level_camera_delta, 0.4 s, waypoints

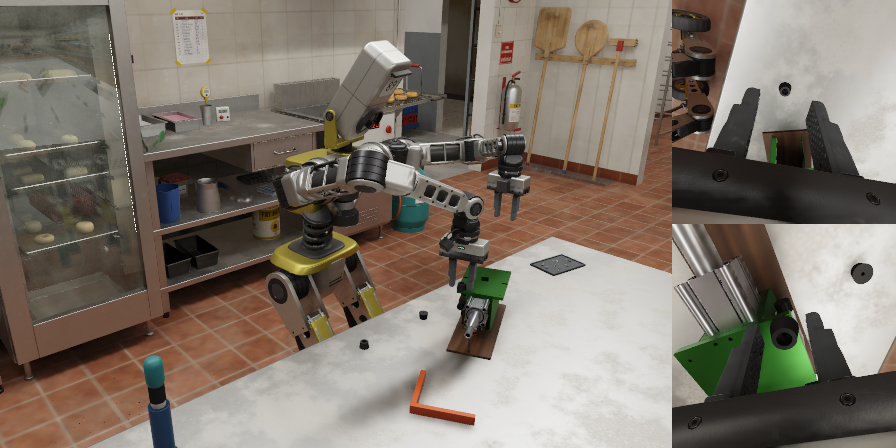R 313 669 1339, 0 100 0, -87 0 50, 36. L 494 589 1627, 0 100 0, 76 0 -65, 40. Base. Camera 798, 0 35 94, 100 1 0

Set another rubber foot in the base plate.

R473449479 L485562469500548500500 B500500500
